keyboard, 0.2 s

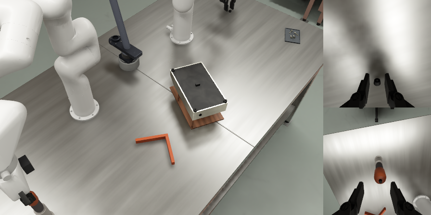R -381 819 351, 1 100 0, -63 0 78, 55. L 391 1031 1559, 6 99 -12, 89 0 46, 32. Camera 1065, 0 79 62, 100 0 0

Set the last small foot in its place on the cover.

L> f4 s1
